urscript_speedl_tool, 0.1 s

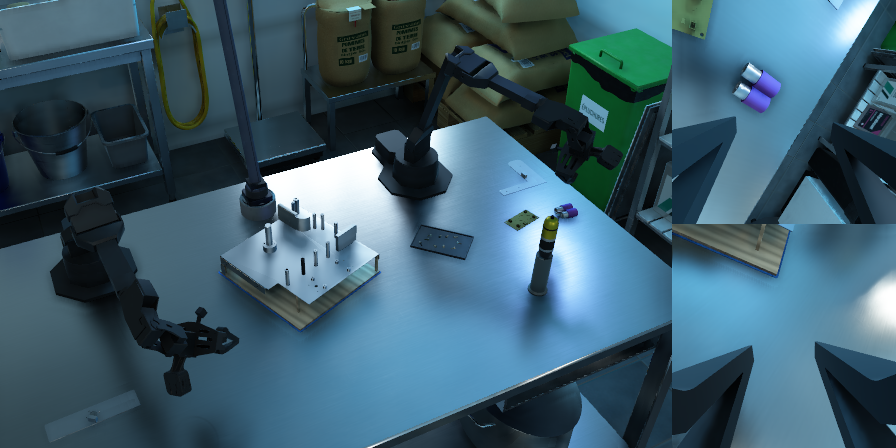R -241 1179 1083, 61 64 47, 79 -40 -48, 36. L 605 1158 1643, 19 93 32, 54 -37 75, 56. Camera 1308, -1 63 78, 100 1 0

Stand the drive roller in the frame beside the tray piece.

speedl(in_tool([0.000, 0.000, 0.000, 0.00, 0.00, 0.00]), a=5) # right
rq_move(116) # right
speedl(in_tool([0.015, -0.050, 0.124, 0.13, -0.28, -1.27]), a=5) # left
rq_move(41) # left
